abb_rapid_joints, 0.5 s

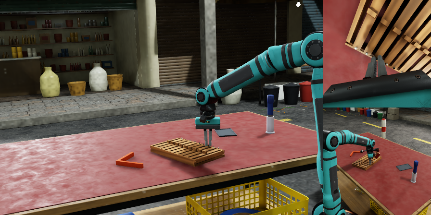R joints -13 2 114 0 64 52, 628 132 45, -1 1 -100, 63 78 0, 6. Base. Camera -666 1140 532, 85 -50 -19, -52 -85 -5
MoveAbsJ [-13.0,2.3,113.9,0.2,63.7,51.8], vmax, fine, tool0;
g_MoveTo 6.0;
Set_base [0.0,0.0,0.0];

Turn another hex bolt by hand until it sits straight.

MoveAbsJ [-13.0,2.2,114.3,0.0,63.0,121.4], vmax, fine, tool0;
g_MoveTo 3.5;
Set_base [0.1,-0.2,0.0];
